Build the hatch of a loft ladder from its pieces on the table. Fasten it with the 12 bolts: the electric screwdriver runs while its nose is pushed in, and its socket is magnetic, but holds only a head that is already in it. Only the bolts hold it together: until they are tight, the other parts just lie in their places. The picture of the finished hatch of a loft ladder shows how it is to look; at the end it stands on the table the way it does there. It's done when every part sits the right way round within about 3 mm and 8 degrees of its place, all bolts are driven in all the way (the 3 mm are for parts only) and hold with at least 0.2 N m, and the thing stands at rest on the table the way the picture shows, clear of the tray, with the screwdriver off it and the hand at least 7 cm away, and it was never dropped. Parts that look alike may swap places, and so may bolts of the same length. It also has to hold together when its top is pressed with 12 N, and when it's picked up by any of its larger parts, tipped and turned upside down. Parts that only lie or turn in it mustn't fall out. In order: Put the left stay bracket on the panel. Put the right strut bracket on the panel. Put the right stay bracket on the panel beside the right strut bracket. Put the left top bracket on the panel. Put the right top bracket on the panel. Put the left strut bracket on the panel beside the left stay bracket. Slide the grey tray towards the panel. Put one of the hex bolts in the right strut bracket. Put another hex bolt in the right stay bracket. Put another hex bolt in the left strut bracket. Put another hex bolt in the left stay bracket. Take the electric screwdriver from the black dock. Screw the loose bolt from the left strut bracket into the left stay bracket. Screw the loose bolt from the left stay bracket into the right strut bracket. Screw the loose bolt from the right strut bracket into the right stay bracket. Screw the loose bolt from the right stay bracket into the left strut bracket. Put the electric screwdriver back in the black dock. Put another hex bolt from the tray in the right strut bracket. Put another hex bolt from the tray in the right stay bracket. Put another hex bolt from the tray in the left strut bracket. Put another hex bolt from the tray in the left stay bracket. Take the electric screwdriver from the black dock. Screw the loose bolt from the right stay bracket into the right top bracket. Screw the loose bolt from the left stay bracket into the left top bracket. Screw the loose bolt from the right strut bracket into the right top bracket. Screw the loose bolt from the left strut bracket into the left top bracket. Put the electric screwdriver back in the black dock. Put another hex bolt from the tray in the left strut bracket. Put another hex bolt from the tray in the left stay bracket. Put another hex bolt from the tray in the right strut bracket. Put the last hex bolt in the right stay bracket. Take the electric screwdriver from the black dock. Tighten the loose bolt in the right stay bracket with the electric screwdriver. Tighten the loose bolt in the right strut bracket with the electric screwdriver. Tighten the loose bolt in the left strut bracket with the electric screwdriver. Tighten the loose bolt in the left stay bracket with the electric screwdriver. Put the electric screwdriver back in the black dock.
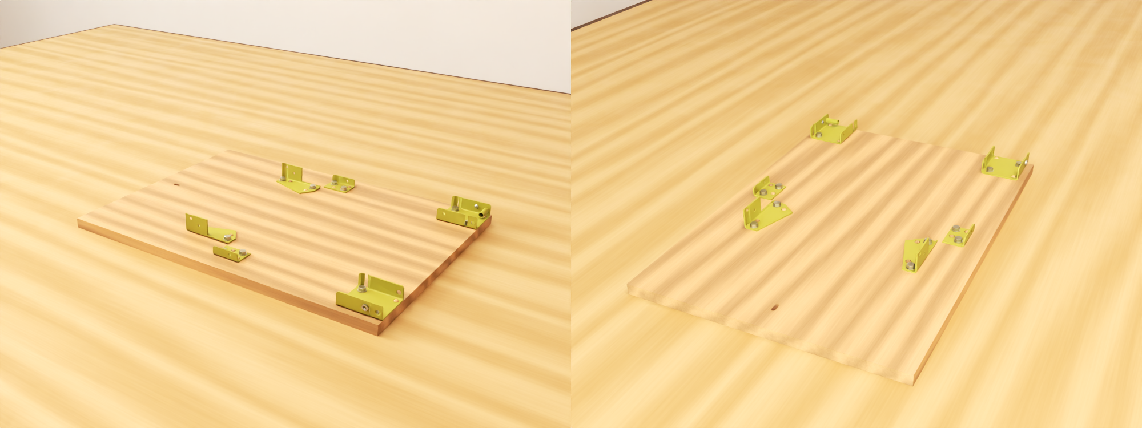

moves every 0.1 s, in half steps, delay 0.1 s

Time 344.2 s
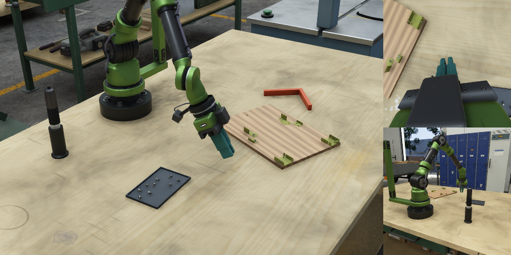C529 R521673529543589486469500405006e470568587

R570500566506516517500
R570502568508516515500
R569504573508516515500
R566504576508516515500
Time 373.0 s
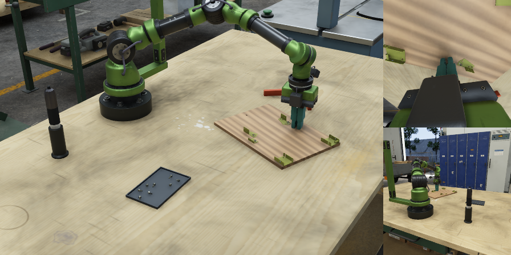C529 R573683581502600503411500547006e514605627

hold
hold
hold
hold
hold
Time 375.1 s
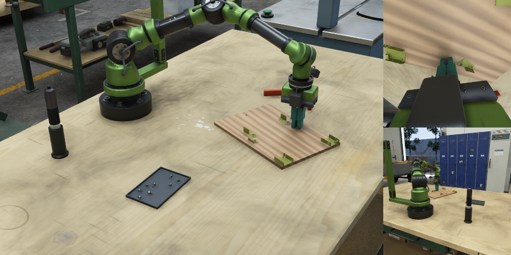C529 R573683581502600503411500547006e514605627

hold
hold
hold
hold
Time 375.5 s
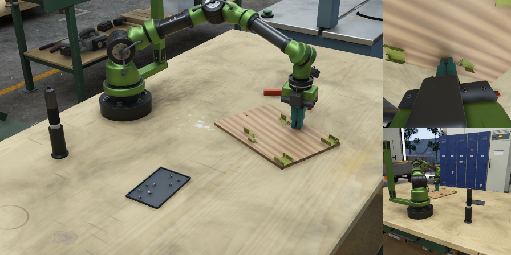C529 R573683581502600503411500547006e514605627

hold
hold
hold
hold
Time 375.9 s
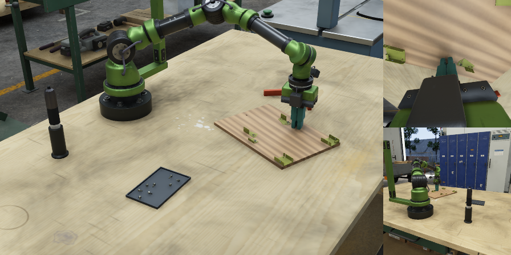C529 R573683581502600503411500547006e514605627

hold
hold
hold
hold
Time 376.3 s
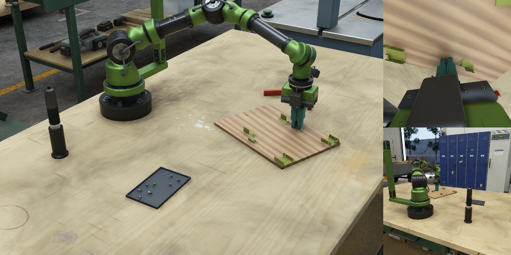C529 R573683581502600503411500547006e514605627

hold
hold
hold
hold
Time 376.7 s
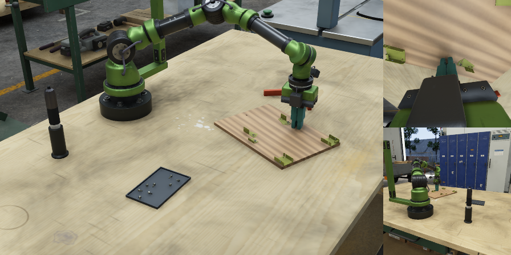C529 R573683581502600503411500547006e514605627

hold
hold
hold
hold
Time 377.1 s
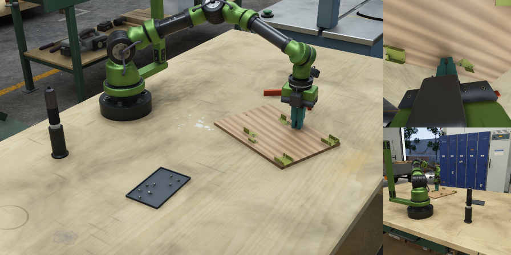C529 R573683581502600503411500547006e514605627

hold
hold
hold
hold
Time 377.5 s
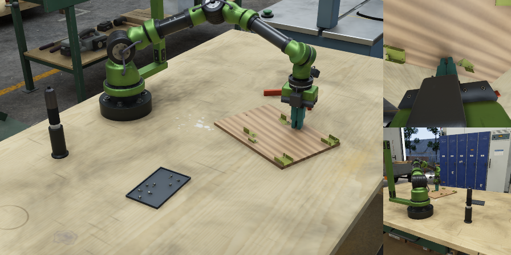C529 R573683581502600503411500547006e514605627

hold
hold
hold
hold
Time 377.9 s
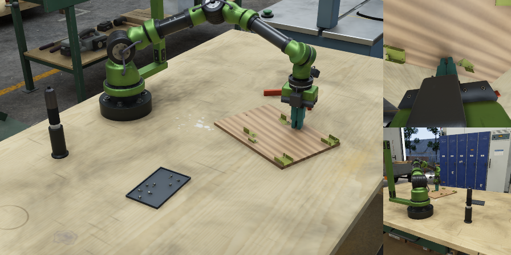C529 R573683581502600503411500547006e514605627

hold
hold
hold
hold
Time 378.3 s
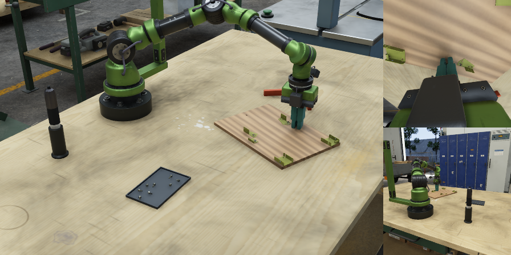C529 R573683581502600503411500547006e514605627

hold
hold
hold
hold
hold
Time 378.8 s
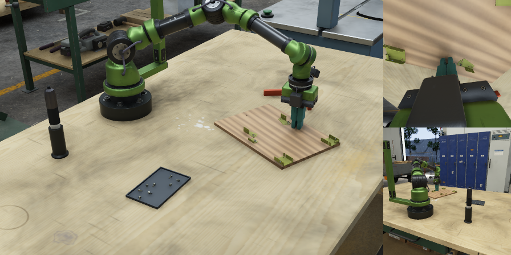C529 R573683581502600503411500547006e514605627

hold
hold
hold
hold
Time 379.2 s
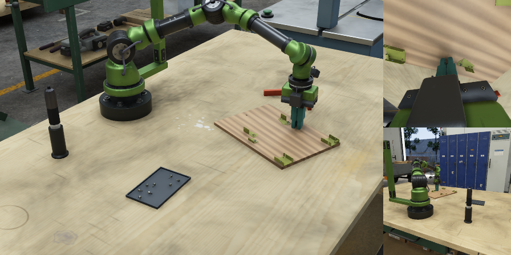C529 R573683581502600503411500547006e514605627

hold
hold
hold
hold
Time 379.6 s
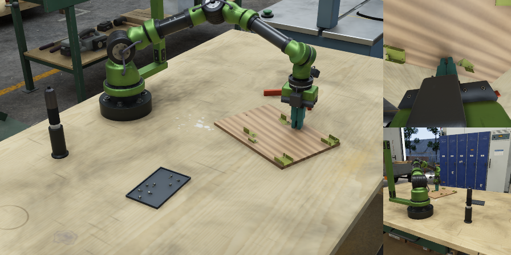C529 R573683581502600503411500547006e514605627

hold
hold
hold
R499500501500500500515
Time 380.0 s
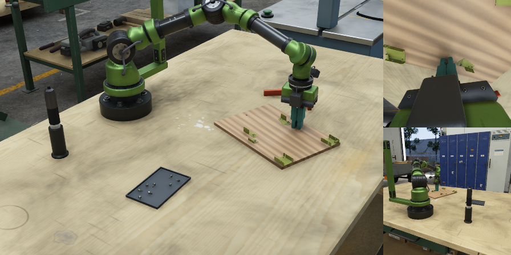C529 R573683581502600503411500547006e514605627

R499500501500500500505
hold
hold
hold
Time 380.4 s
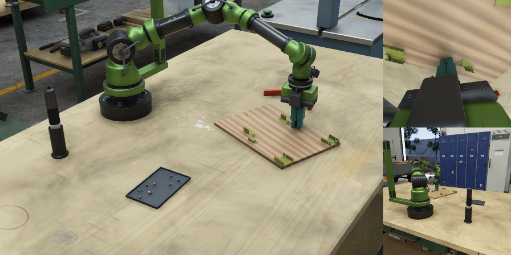C529 R573683581502600503411500547006e514605627

hold
hold
hold
R501496499
R501490499
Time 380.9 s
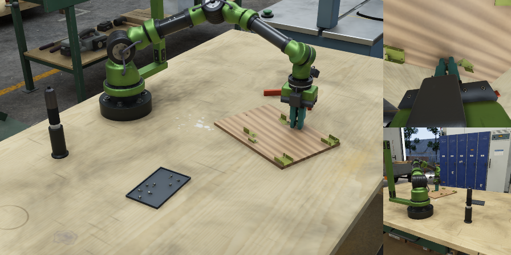C529 R573683582502600503411500547011e514605627

R500482500
R499464501
R499444501500500500539
R489434498499502501500
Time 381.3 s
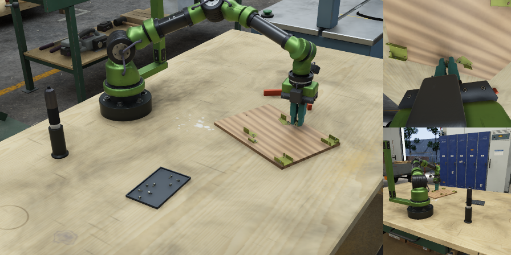C529 R573679582502600503412500547011e513602627

R474434492500506503500
R447450486499510504500e478460518
R420470480497514506500
R406482475497518506500
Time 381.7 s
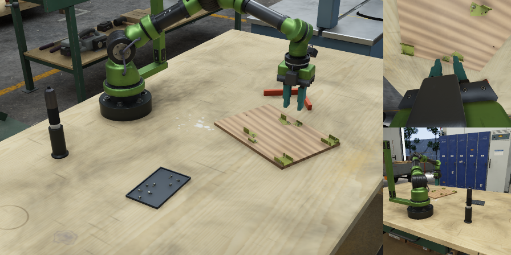C529 R567665580501600502414499550038e509594629

R400488472497518506500
R400490472496520507500
R401490471496522510500e478474515
R403492469496524510500
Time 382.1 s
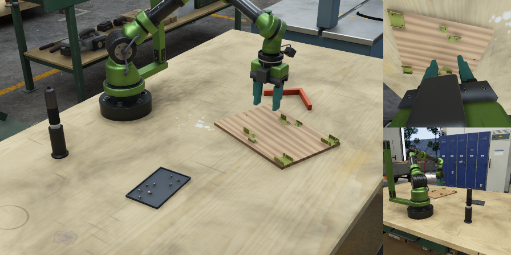C529 R546662574497600500421498562050e501584634

R404496468496526510500
R407498470496526510500
R406498472496526513500
R406496475496528513500e497498503
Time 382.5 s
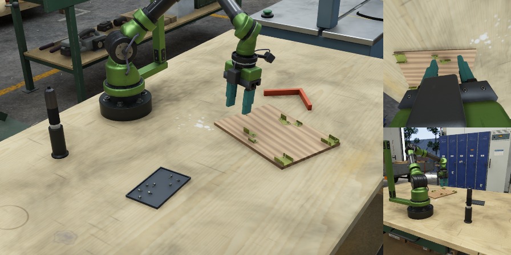C529 R525661568490600499435495576050e498580635

R403494478496530513500
R403494483496530513500
R405492488496530513500
R406492489498530514500
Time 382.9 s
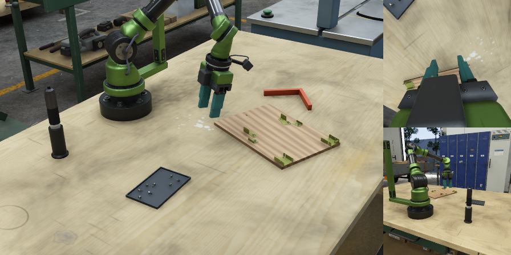C529 R504660563481598499454492588050e497579635

R408494493498530514500
R407496497496530516500
R407496500498530517500
R407494503498532517500
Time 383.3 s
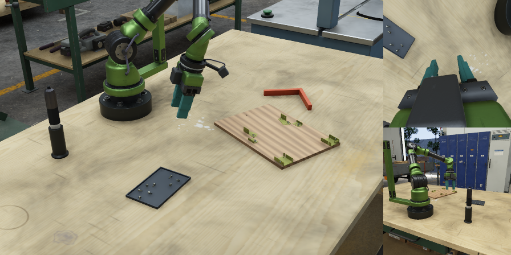C529 R483658561471596503476490597050e497579634

R410494506498532517500
R411494507498532517500
R412494506499532518500
R412494503499532518500
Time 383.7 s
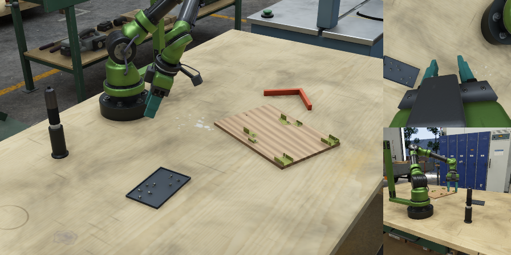C529 R463657562461592510502490600050e500582630

R409492500499532518500
R411492496499530518500
R413496490499528518500
R419498479499524518500
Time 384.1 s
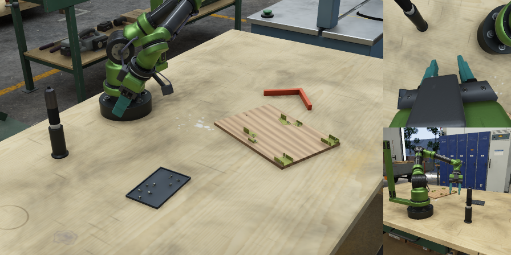C529 R443656562453586520527493596050e504586618

R421496467501520517500
R424496456500518514500
R429498447498514511500
R439500448497510509500
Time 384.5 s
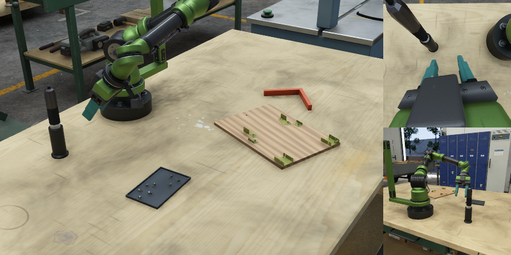C529 R425655556447579529544496590050e503591598

R449502455499508507500
R466504469499504504500
R487502485
R498500493499500501500
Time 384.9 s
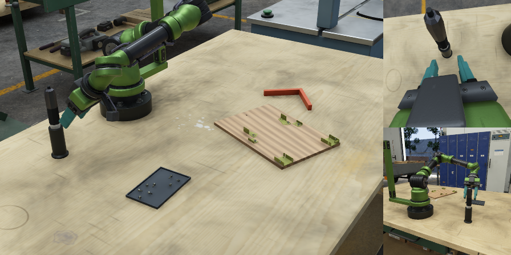C529 R414655547445577532550499587050e498595584

hold
hold
hold
hold
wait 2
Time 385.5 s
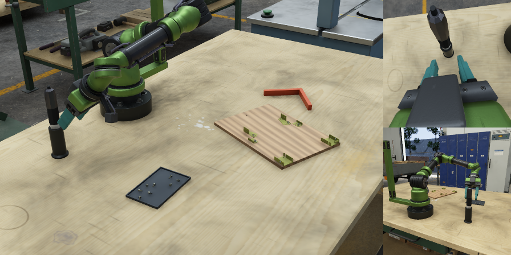C529 R414655546444577532550500587050e498595583

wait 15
R496502504500496500500
R490504507500492500500
R483506515500484500500
R474506522500476500500e508490524
R471506522500476500500
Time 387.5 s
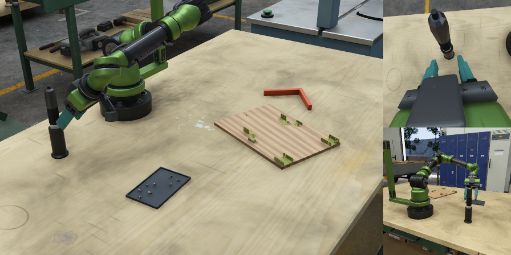C529 R412656548442577528544500590050e499594585

R472506518500480500500
R476504513500488500500
R480502509
R482502505
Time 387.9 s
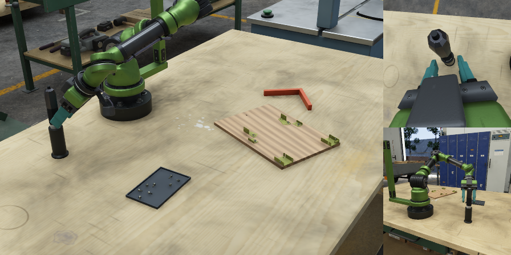C529 R406657552439577519530500595050e499591588

R485502505
R489502503
hold
hold
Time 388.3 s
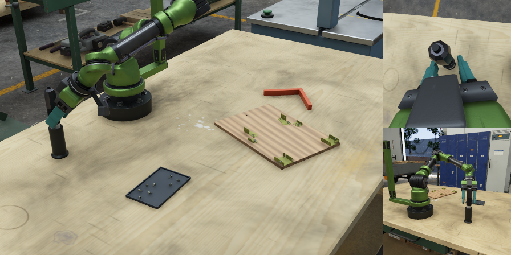C529 R402658553439577519530500595050e497591586

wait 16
R500500500500500500460
R500500500500500500460
R500500500500500500460
hold
hold
R500500500500500500461
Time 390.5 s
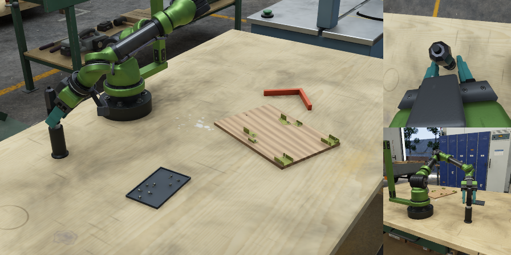C529 R402658553439577519530500595039e497591586

hold
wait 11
R500496500
R500488500
R499476499
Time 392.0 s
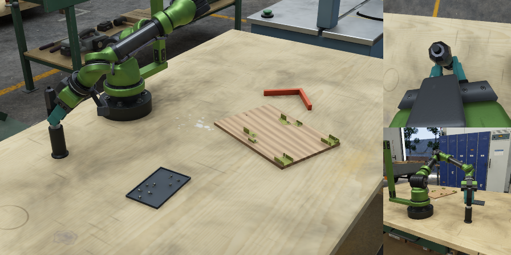C529 R402658553439577519530500595028e497590586

R499462499
R500452500
R500446500
R500444500
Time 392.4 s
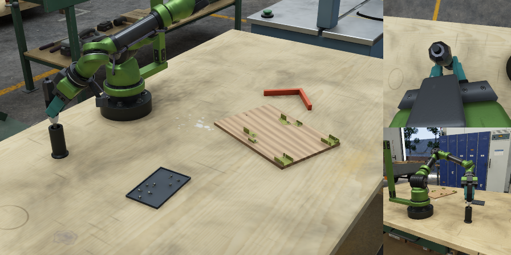C529 R402650553439577519530500595028e496588589

R500444503
R501444501
R500450500
R499456499
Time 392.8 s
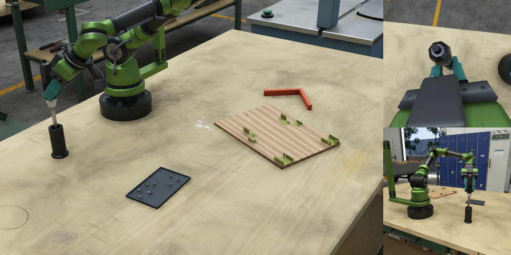C529 R402638553439577519530500595028e495584593

R500472500
R500486500
hold
hold
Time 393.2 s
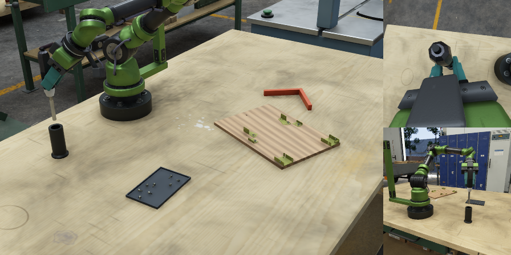C529 R402632553439577519530500595028e494582595

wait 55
R501498499
R504498496500492497500
R507500490500484494500
R511504483497470489500
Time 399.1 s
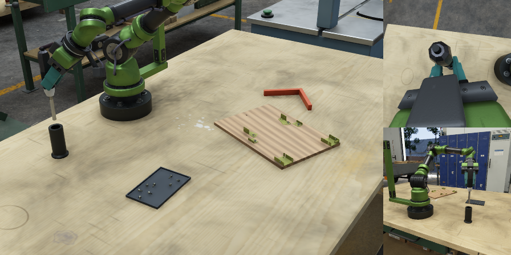C529 R403632552439577518528500596028e494581595

R518508473497456483500
R524510465498448479500
R527510462499444477500
R533510459501442479500
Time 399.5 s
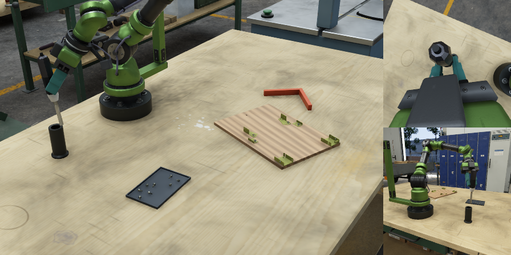C529 R406633547446584499498500600028e488572605

R538512459502440480500
R542512458505440483500
R547512453507442484500
R551512452507442484500
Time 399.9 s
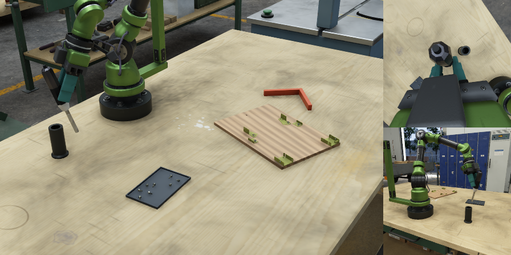C529 R414636538465592481454501589028e473561613

R555512453508440486500
R562512457508440488500
R571510462505440491500
R577510468504440493500
